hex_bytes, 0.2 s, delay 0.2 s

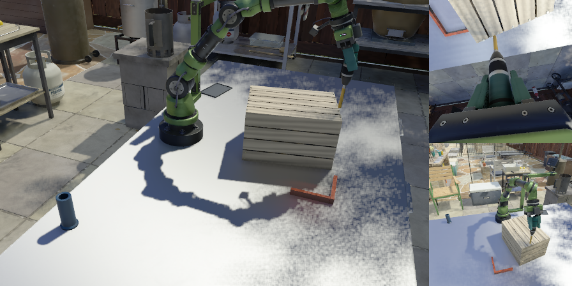R 440 386 1141, 40 91 -12, 33 -2 94, 39. Camera 745, 2 51 86, 100 -3 0

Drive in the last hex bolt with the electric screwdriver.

7E574C82C800800800FFF
